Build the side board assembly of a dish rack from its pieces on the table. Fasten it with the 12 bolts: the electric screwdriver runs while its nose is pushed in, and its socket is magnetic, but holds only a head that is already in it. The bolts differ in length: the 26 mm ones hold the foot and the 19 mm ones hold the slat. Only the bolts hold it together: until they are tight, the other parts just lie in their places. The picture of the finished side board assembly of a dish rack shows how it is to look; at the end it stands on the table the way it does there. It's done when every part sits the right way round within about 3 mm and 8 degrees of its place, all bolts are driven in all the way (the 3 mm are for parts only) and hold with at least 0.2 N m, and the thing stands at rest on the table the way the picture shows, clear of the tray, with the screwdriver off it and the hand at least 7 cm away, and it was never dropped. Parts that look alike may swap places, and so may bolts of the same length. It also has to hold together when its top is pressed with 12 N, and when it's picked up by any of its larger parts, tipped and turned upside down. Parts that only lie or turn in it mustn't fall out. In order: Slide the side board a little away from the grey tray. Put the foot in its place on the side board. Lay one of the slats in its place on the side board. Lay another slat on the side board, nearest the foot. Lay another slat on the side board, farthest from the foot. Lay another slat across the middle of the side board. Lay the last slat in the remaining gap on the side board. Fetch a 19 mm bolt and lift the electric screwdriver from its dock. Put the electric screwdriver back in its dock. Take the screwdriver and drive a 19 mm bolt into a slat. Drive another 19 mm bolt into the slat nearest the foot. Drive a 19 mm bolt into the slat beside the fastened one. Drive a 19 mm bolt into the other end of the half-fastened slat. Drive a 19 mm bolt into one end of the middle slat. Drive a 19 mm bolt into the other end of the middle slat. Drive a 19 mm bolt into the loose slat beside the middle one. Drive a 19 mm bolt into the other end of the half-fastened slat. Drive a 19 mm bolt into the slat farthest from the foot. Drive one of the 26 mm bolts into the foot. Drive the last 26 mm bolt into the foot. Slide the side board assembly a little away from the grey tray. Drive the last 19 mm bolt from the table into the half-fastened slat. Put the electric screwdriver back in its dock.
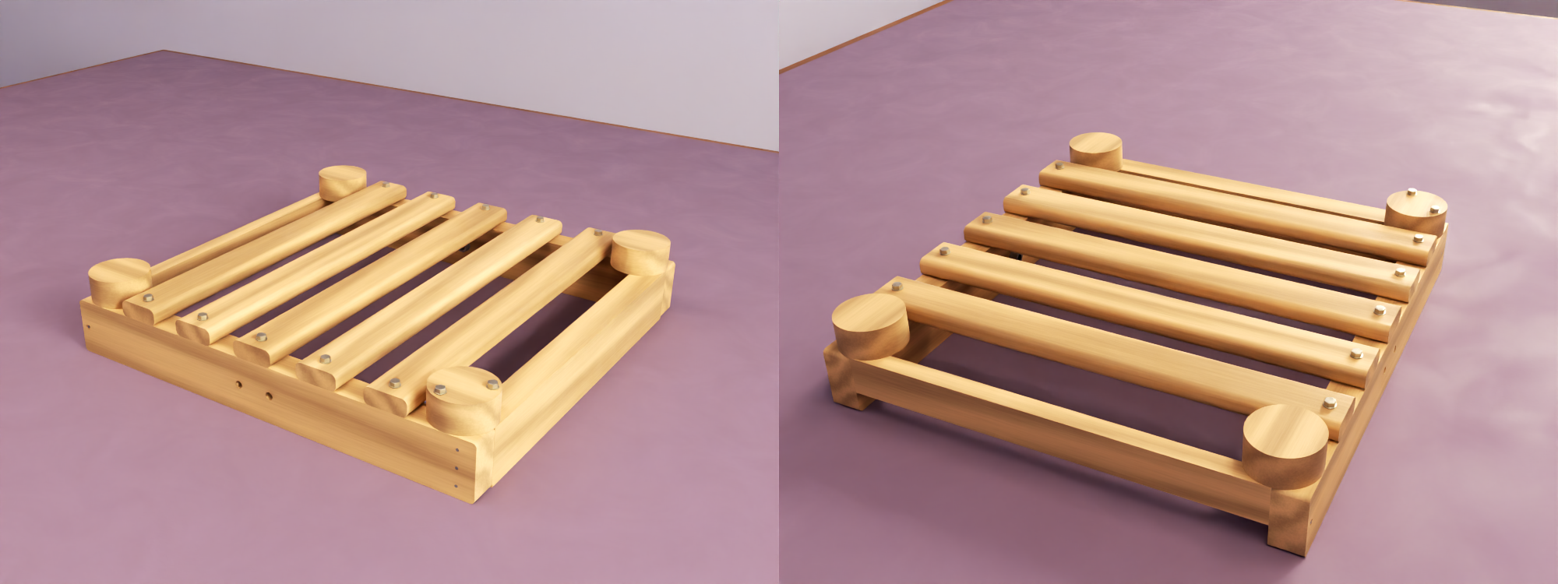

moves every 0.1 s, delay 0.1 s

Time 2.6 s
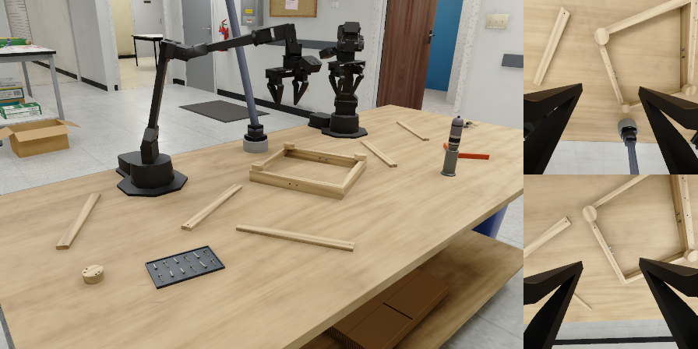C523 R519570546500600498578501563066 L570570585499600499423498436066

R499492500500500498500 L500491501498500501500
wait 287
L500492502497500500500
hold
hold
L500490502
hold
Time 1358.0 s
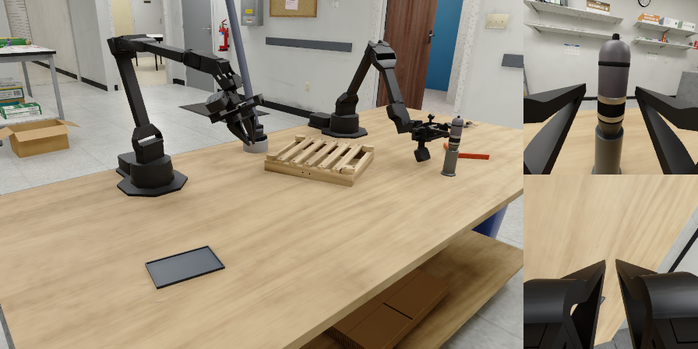C523 R492585499536591477586459471012 L658595569546481413412500453058

L487447527495500498500
L489448523496500499500
L490452519498500500500
L492460515
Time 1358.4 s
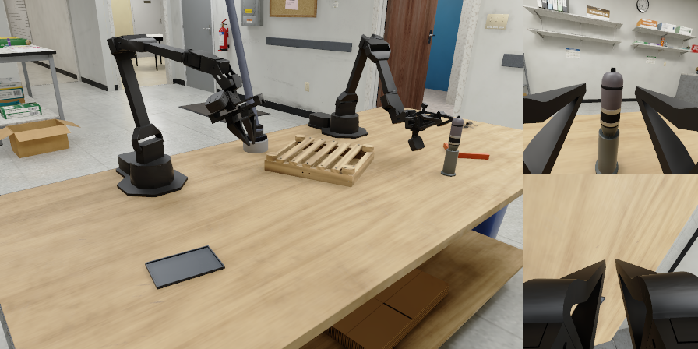C523 R492585499536591477586459471012 L655586576546480413411500454058

L493468511498500500500
L494475508
hold
hold
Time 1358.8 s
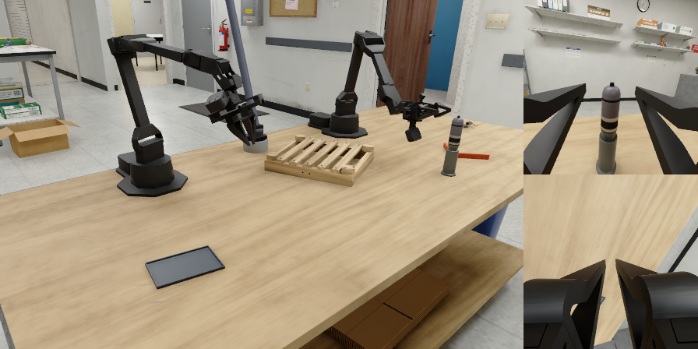C523 R492585499536591477586459471012 L653581579546481413411499453058

L497482503497500499500
hold
hold
hold
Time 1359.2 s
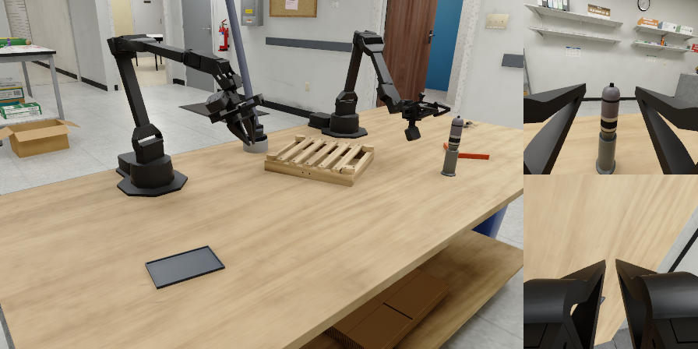C523 R492585499536591477586459471012 L653581579546482413412499453058

hold
hold
hold
hold
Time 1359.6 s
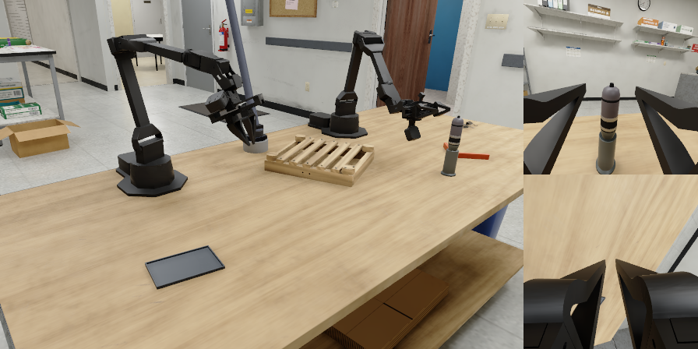C523 R492585499536591477586459471012 L653581579546482413412499453058

hold
hold
hold
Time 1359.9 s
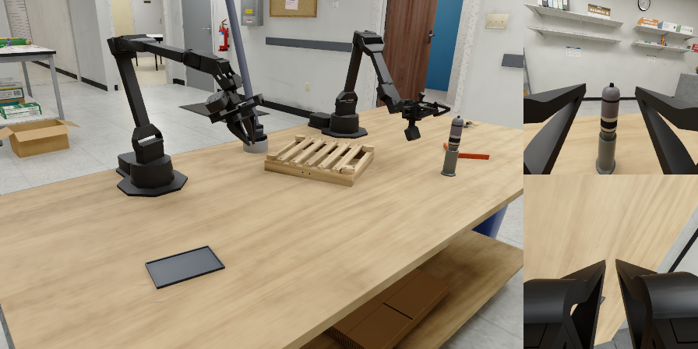C523 R492585499536591477586459471012 L653581579546482413412499453058

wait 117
L499483501
done
